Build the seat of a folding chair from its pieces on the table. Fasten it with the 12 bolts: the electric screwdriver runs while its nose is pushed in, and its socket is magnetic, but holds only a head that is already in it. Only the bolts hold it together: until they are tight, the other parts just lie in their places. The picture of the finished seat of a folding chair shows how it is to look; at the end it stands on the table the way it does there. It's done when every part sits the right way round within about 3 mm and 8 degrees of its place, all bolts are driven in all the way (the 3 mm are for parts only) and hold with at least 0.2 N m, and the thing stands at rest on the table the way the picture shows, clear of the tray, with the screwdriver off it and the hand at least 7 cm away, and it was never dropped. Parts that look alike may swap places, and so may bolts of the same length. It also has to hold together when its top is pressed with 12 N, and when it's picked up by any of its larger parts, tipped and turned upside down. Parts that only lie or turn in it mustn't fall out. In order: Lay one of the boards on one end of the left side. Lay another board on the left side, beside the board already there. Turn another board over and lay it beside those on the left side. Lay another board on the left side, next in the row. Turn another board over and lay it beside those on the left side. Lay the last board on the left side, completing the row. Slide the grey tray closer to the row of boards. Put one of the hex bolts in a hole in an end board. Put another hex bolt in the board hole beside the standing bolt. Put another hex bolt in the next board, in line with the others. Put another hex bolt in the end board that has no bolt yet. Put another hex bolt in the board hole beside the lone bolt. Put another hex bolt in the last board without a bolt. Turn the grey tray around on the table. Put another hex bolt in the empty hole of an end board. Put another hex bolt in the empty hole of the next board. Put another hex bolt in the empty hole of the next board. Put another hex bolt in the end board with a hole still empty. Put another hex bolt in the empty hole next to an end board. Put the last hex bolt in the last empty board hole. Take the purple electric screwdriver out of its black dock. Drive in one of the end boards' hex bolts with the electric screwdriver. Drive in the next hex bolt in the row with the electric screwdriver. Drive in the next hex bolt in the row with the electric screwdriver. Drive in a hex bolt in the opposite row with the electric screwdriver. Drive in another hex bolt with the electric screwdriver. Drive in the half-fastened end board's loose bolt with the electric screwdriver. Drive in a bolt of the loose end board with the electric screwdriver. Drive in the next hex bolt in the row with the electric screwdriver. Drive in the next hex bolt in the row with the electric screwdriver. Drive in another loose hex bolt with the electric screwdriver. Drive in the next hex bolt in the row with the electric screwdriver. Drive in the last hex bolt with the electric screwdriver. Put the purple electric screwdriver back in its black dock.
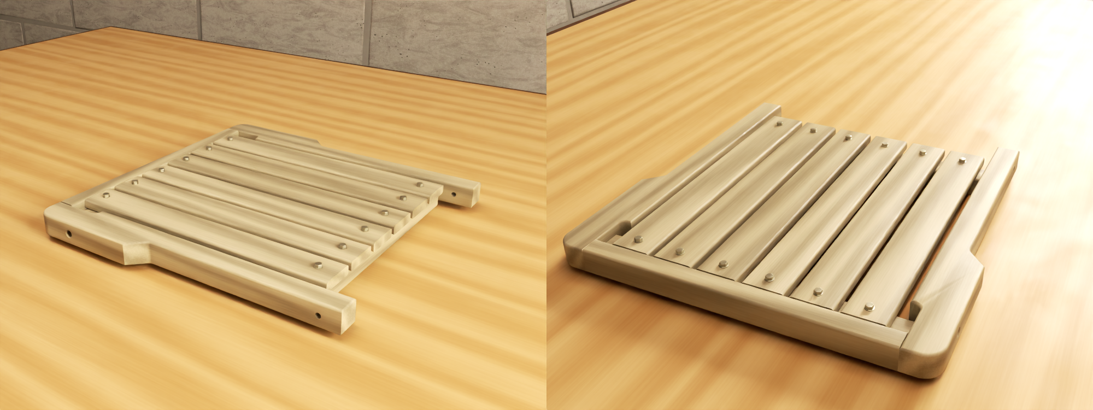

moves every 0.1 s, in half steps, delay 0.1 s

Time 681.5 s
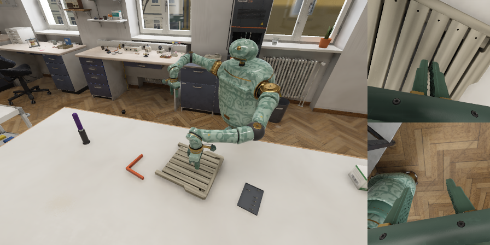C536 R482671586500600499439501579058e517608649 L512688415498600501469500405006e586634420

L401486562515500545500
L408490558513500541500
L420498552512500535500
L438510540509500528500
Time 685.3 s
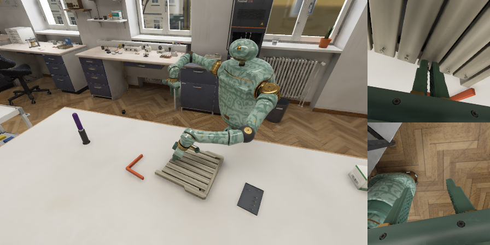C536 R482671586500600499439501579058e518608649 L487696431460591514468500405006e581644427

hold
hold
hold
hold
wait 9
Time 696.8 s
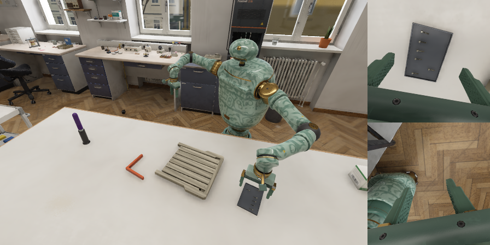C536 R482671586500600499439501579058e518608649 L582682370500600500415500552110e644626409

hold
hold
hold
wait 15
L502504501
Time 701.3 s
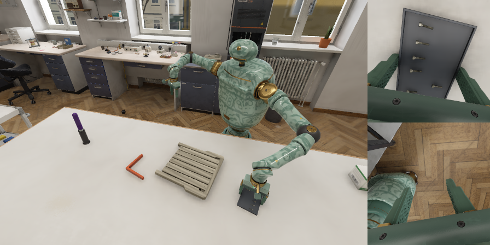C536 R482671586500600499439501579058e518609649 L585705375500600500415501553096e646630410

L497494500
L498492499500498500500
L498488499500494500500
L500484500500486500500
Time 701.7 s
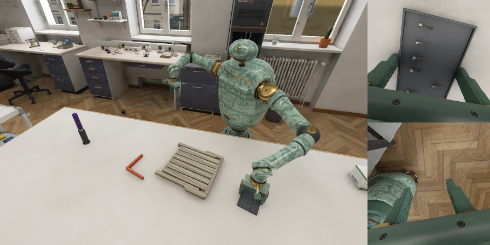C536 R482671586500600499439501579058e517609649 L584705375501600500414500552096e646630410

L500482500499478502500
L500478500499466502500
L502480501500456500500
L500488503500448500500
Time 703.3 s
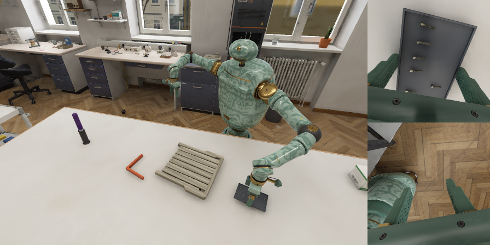C536 R482671586500600499439501579058e517609649 L585702375500600500461500408096e646628409

L500492500500438500500
L500494500499440502500
L502492501499442502500
L502492501500444500500
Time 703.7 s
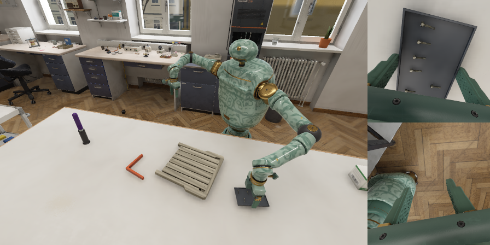C536 R482671586500600499439501579058e517609649 L585702375500600499506499400096e646628409

L502492501500446500500
L502494501500448500500
L502494501500448500500
L500494503500448500500
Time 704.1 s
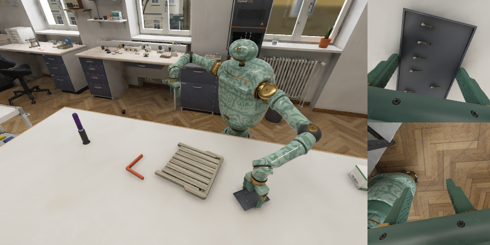C536 R482671586500600499439501579058e517609649 L585702375500600499545499411096e646628409

L500494503500448500500
L502494501500452500500
L502496501500458500500
L500498503499464502500
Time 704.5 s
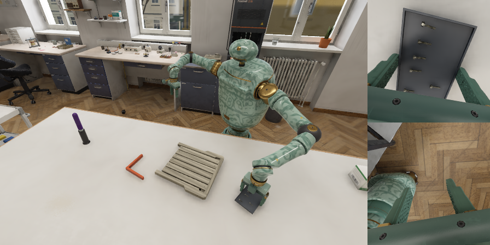C536 R482671586500600499439501579058e517609649 L585703375501600500574499433096e646628409

L500500503499472502500
L502500501500482500500
L502500501500488500500
L500500503500494500500
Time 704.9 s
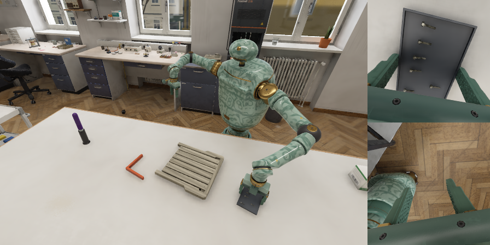C536 R482671586500600499439501579058e517609649 L585705375500600499585500447096e646629409

L500498503500498500500
L499496502
hold
L502494501
hold
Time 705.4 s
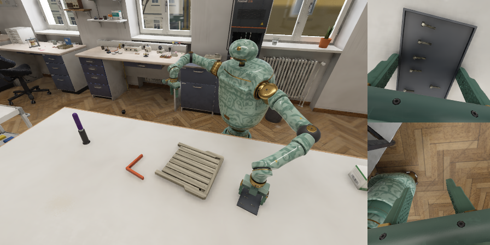C536 R482671586500600499439501579058e517609649 L585705376500600500585500447096e646629409

L502494501
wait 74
L500500500500498500514
hold
L502500501
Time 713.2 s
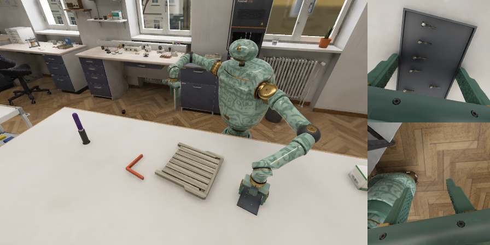C536 R482671586500600499439501579058e517609649 L585705376500600500585500447110e646629409

hold
hold
L502496501
L500490500
L500480500500502500500
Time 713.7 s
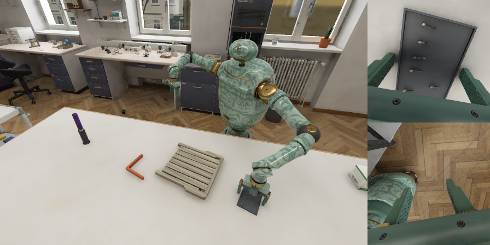C536 R482671586500600499439501579058e517609649 L585705376500600500585500447110e646629409

L502472501500504497460
L502466504500508493460
L502464504504514488460
L498470506505524482460e470500494
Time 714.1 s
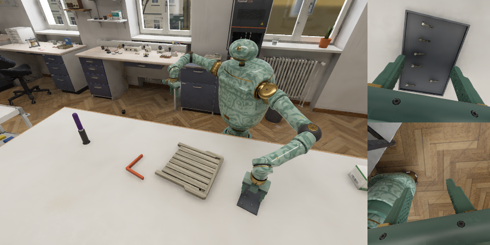C536 R482671586500600499439501579058e517609649 L586699376504600500582497444069e645628409

L499478509507534473462
L498484510508542467500
L499488509511546464500
L500490507509548462500
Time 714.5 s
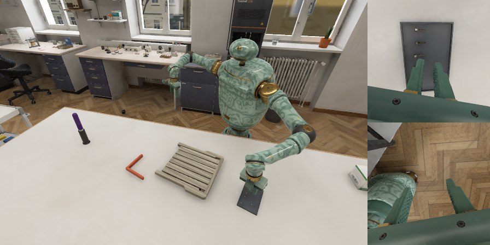C536 R482671586500600499439501579058e517608649 L585694378524597502563486424017e634630408

L500490507507550461500
L499490509509550460500
L499490509510548461500
L500492507510548461500e449498503
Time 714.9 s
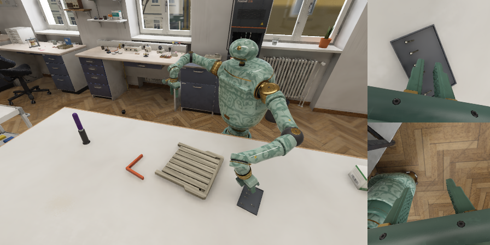C536 R482671586500600499439501579058e517608649 L585692379550586495526479406017e623633408

L498494506510550461500e450486502
L497494505507548461500e453480501
L497494505509548462500e454480502
L497498505508546464500e459484506
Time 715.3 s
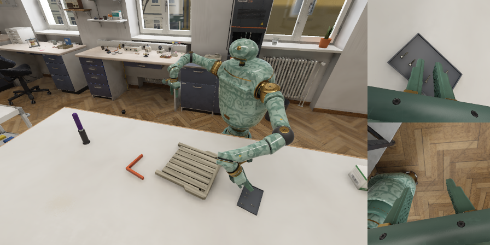C536 R482671586500600499439501579058e517609649 L584691380568570478485484402017e612629408

L495504504508542467500e461490507
L495514504507534473500
L496522502504524481500e475508507
L498526499502516490500
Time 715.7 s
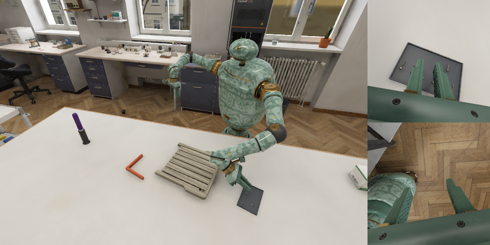C536 R482671586500600499439501579058e517609649 L582693381574556461455497411017e606629410

L498528499502508494500e485512507
L500524500
L499514502
L502506501
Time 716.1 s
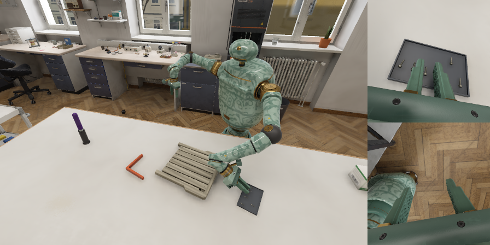C536 R482671586500600499439501579058e517609649 L582698380574552458451500413017e603632411

L502502501
hold
hold
hold
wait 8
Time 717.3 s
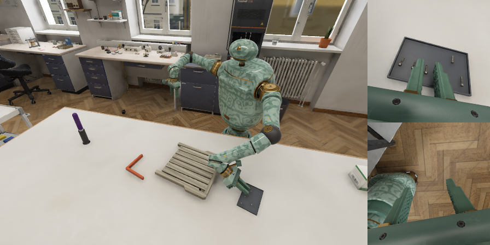C536 R482671586500600499439501579058e517609649 L582699381574553458451499413017e603632411

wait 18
L500500500500500500495
L502502501
L502506501
L503510500
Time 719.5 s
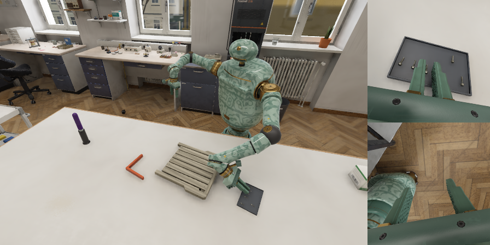C536 R482671586500600499439501579058e517609649 L582700381574553458451499413012e603632411

L503512500
L502510501
L500508503
L500506500
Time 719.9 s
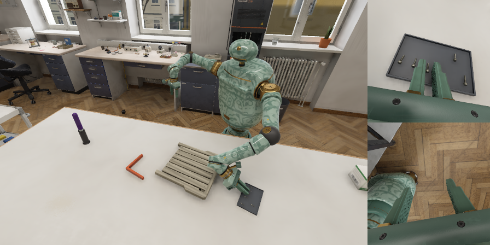C536 R482671586500600499439501579058e517609649 L582702381574553458451499413012e603634412

hold
L500502500
L500500500500500500488
hold
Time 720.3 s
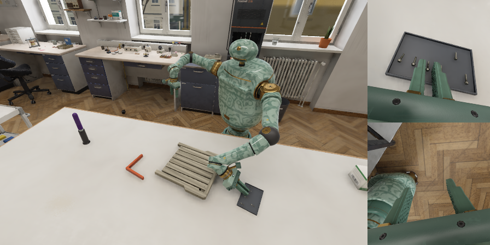C536 R482671586500600499439501579058e517609649 L582702381574553458451499413006e602634412

hold
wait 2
L500492500
L500484500502500501500
L499476502500500503500
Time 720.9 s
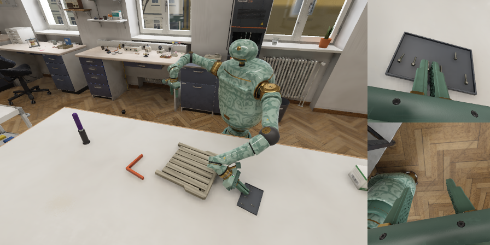C536 R482671586500600499439501579058e517609649 L582701380574553458451500413006e603633412

L496472509504500508500
L492470519508500513500
L484472530513500524500
L475476543519500533500
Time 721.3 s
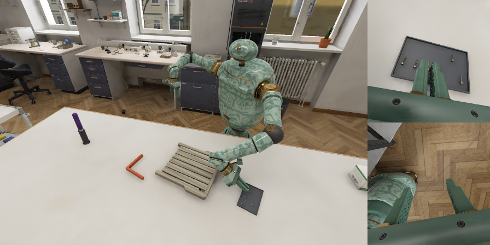C536 R482671586500600499439501579058e517609649 L581696383569560460450499413006e608628409

L468482556525500542500
L461488563528498547500
L458490568531498551500
L456490574531500553500
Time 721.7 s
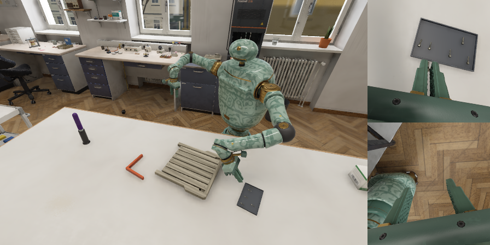C536 R482671586500600499439501579058e517609649 L573692395546585473451499413006e619624407

L456488574532500556500
L459488574533500554500
L457486572533500554500
L454482570533500554500
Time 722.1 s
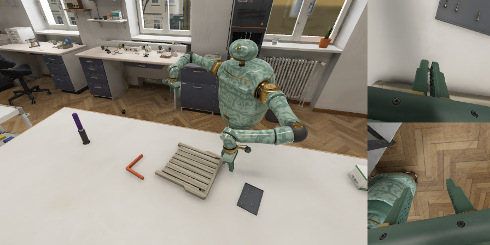C536 R482671586500600499439501579058e517609649 L563689413504600497451499413006e632624406

L455482564529500552500
L460488557527500545500
L467498548521500536500
L477508537517500529500
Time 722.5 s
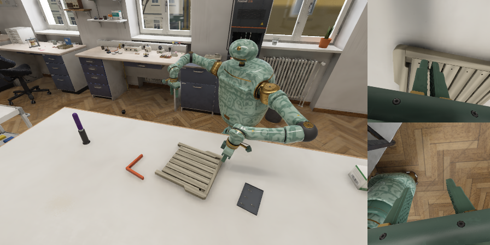C536 R482671586500600499439501579058e517609649 L555687424474596514451499413006e641624408

L485518526511500520500
L491526513
L495526507502500504500
L498518503
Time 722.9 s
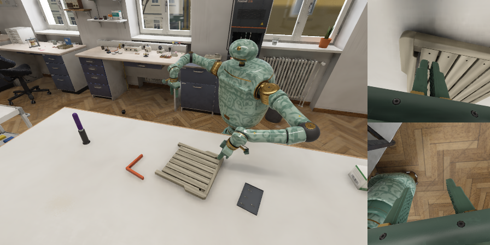C536 R482671586500600499439501579058e517609649 L552692429464591520451499413006e642626408

L499510502
hold
hold
hold
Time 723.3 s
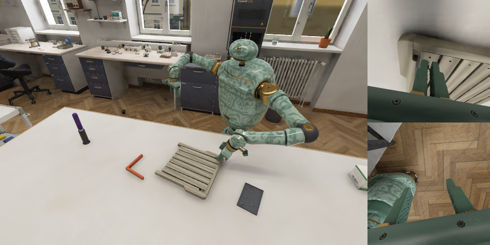C536 R482671586500600499439501579058e517609649 L552693429463591520451499413006e641626408

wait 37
L500500500
L501502498
L504504498
L504506498
L503506500
L502506501
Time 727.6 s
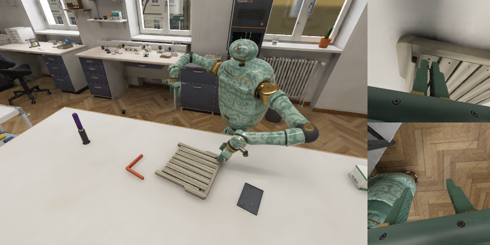C536 R482671586500600499439501579058e517609649 L552695428463591520451499413006e642626408

L502508501
L500510500
hold
L500502500
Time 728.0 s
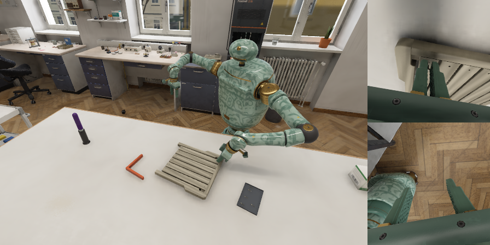C536 R482671586500600499439501579058e517609649 L552697429463591520451500413006e641627408

hold
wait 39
L502498501500500500514
L502498501500500500509
L500500500
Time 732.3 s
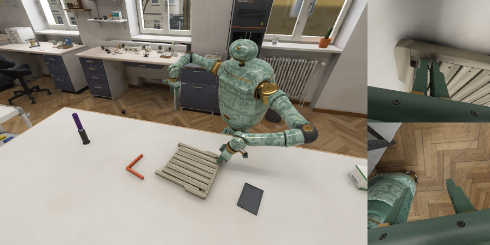C536 R482671586500600499439501579058e517609649 L552697429463591520451499413020e641627408

hold
hold
hold
hold
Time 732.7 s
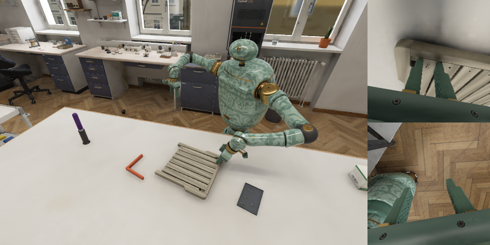C536 R482671586500600499439501579058e517609649 L552697429463591520451499413015e641627408

hold
L500496500
L500492500
L500484500
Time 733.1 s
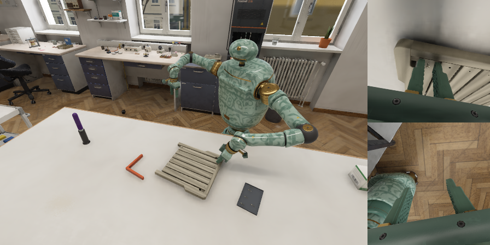C536 R482671586500600499439501579058e517609649 L552696428463591520451499413015e641627408

L501476498
L506470492497500493505
L511468481492500487500
L517472468486500478500
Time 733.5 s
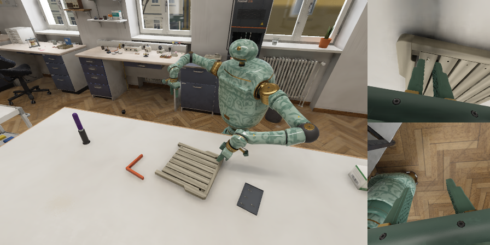C536 R482671586500600499439501579058e517609649 L553690426467593518451499413020e641625408

L525482454483500469497
L531494441478500458500
L534502431473500452500e444494493
L538504424471500448500
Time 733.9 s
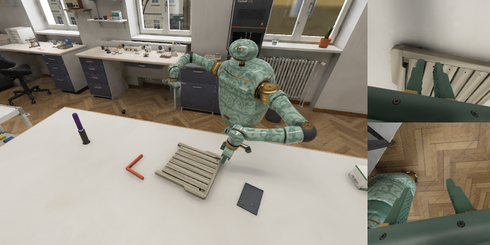C536 R482671586500600499439501579058e517609649 L558688416490599505451500413017e633624407

L542504422469500447500
L545506422468500444500
L545504422468500444500
L542504422467500446500
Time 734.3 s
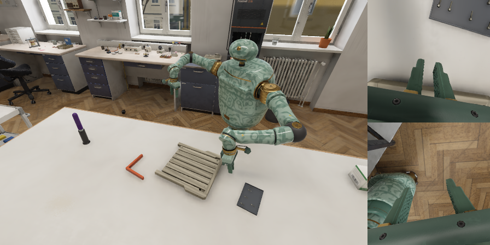C536 R482671586500600499439501579058e517609649 L567689400529594484451500413017e621624406

L539502423469500447500
L537504426469500449500
L534510434472500453500
L529516445476500461500
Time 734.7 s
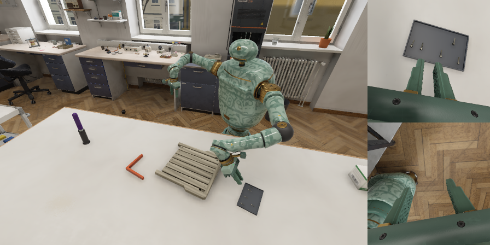C536 R482671586500600499439501579058e517609649 L575690384561572466451500413017e608626409

L520520458482502470500
L511524474488502479500
L508528486494500488500
L505526493
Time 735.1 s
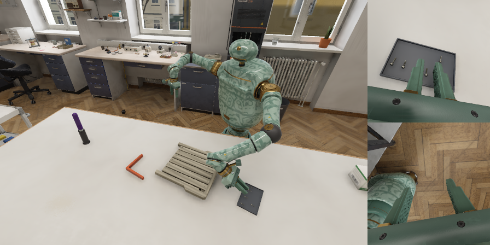C536 R482671586500600499439501579058e517609649 L578695376573554459451500413017e601632412

L504518498498502499500
L503510500
hold
hold
